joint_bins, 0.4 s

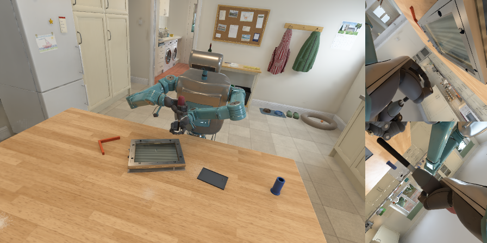R joints 80 39 -50 106 -59 31 54, 582 -13 1092, 75 66 1, -66 75 7, 0, tips 35 63 103, 20 36 70, 6 35 69. L joints 110 5 -115 120 -1 -91 25, 543 -50 925, 96 26 -10, -26 96 5, 0, tips 18 -38 106, 19 -51 108, 7 -44 70. Torso joints 171. Base. Camera 1406 153 1501, -86 -18 -48, -26 96 10

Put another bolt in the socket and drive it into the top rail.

128 128 128 128 128 128 128 0 128 128 128 128 128 128 128 128 128 128 128 128 128 128 128 128 0 127 128 128 128 128 128 128 128 128 128 128 128 128
